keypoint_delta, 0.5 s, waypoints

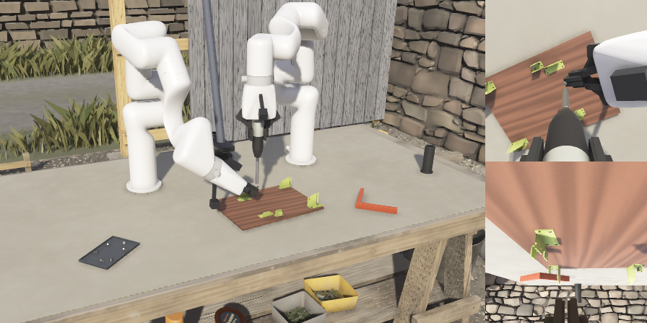R 29 667 1487, 73 59 34, -42 0 91, 2. L 51 484 1509, 0 100 0, -99 0 -11, 34. Camera 765, 0 36 93, 100 -1 0

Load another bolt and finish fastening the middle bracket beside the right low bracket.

R498497510499500504503500496 L501499500514500508486500490
